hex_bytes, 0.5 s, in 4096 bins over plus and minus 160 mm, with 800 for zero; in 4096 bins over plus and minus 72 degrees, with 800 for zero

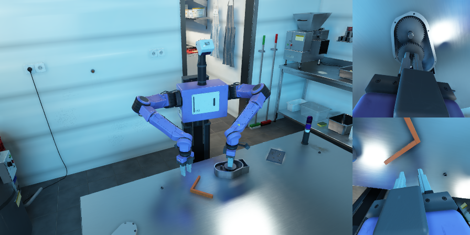R 11 877 1112, 0 100 1, -73 1 -68, 35. L 282 890 1184, -1 100 4, 32 -4 95, 11. Base. Camera 964, -2 43 90, 100 5 0

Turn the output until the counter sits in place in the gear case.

8008008008008008009FB7FE7D780A7F57F594DFFB800800800
